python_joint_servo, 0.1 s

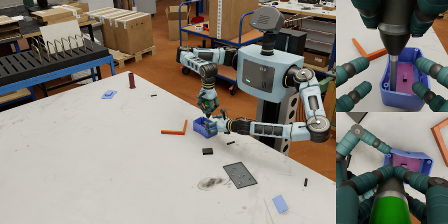R joints 101 31 -90 108 -80 93 -23, 414 -64 161, 0 0 -100, 17 -98 0, 0, tips 21 -4 126, 19 8 128, -19 10 129, -19 -13 130. L joints 59 48 -84 113 -56 20 -155, 416 -53 92, 10 -95 -29, -99 -10 0, 54, tips 19 35 118, 19 -35 118, -19 -35 118, -19 35 118. Torso joints 587. Base. Camera 1330 863 929, -50 -70 -51, -79 61 -6
right.servo_j([1.761, 0.544, -1.565, 1.883, -1.392, 1.620, -0.403])
right.gripper.move(0.000)
right.move_thumb(0.021, -0.004, 0.126)
right.move_index(0.019, 0.008, 0.128)
right.move_middle(-0.019, 0.010, 0.129)
right.move_ring(-0.019, -0.013, 0.130)
left.servo_j([1.029, 0.834, -1.474, 1.976, -0.970, 0.341, -2.697])
left.gripper.move(0.054)
left.move_thumb(0.019, 0.035, 0.118)
left.move_index(0.019, -0.035, 0.118)
left.move_middle(-0.019, -0.035, 0.118)
left.move_ring(-0.019, 0.035, 0.118)
torso.move(0.587)
base.move(0.000, 0.000, 0.000)

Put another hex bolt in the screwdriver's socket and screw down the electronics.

right.servo_j([1.758, 0.542, -1.566, 1.876, -1.395, 1.618, -0.407])
right.move_thumb(0.018, 0.009, 0.118)
right.move_index(0.019, -0.020, 0.108)
right.move_middle(-0.019, -0.020, 0.108)
right.move_ring(-0.019, 0.020, 0.108)
